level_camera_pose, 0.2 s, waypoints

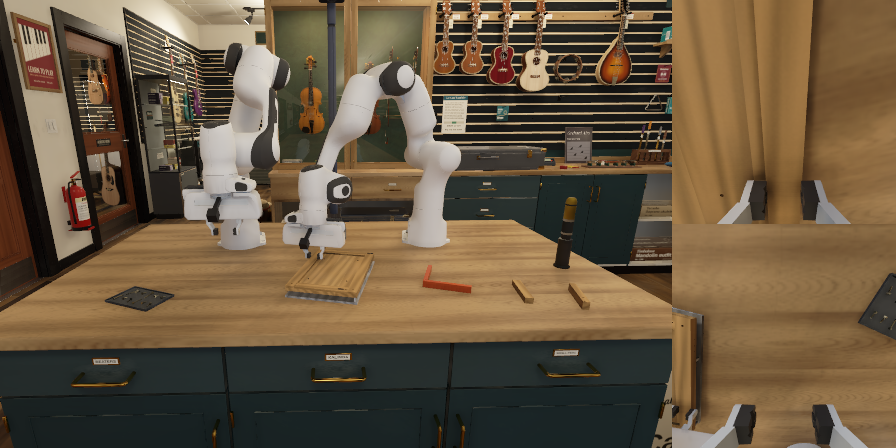R -301 284 990, 0 100 0, -100 0 -1, 44. L -74 418 1162, 0 100 -1, -97 0 24, 25. Camera 463, 0 26 97, 100 1 0
R425571498500600500400500499044 L482605540500600499403500524025

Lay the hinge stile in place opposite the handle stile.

L481605540500600499403500524040
